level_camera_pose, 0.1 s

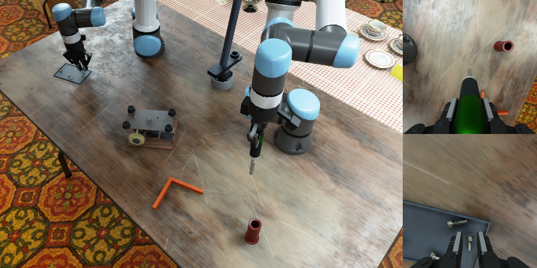R -548 1055 1245, 2 100 0, 99 -2 -13, 19. L 153 758 601, 0 100 0, -46 0 -89, 31. Camera 1859, 0 78 63, 100 0 0
R363764561502600500599498487019 L538689400500600500454500411031

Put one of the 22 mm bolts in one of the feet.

R363765561502600500599498486019 L538689400500600500454500411001
